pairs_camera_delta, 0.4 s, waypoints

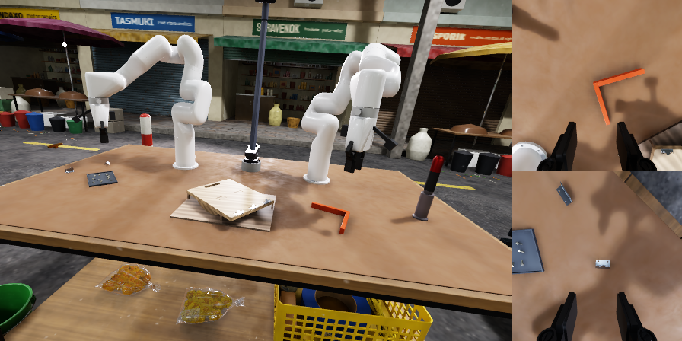R -712 -158 1113, -6 95 31, -53 -30 80, 46. L 318 -22 768, -7 95 32, -70 18 -69, 46. Camera 391, 7 -95 -32

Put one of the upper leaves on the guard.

R: position x=-8 y=-2 z=+9 rotation rx=+0.1 ry=+2.0 rz=+1.3 | L: position x=+0 y=+0 z=+0
